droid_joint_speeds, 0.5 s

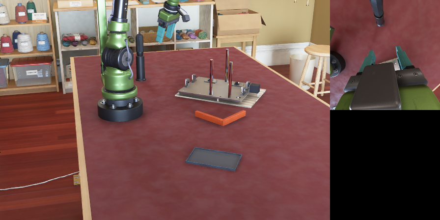R joints -41 6 -2 108 -136 -76 97, 235 288 217, -17 30 -94, 73 68 8, 62. Camera -162 -1522 617, 20 91 -37, 98 -22 -1

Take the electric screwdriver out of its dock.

[-0.24, 0.21, 0.23, -0.40, 0.11, -0.33, 0.35, 0.34]
